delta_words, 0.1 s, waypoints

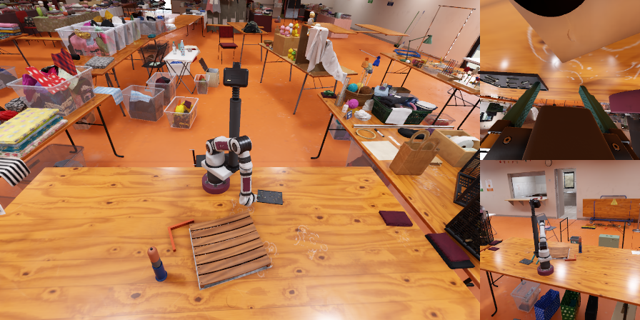R 111 963 887, 18 66 72, -97 2 23, 80. Camera 979, 3 62 78, 100 -5 0

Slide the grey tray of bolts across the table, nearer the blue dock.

R left 31 near 7 tipnear 1 ccw 3 tipleft 1
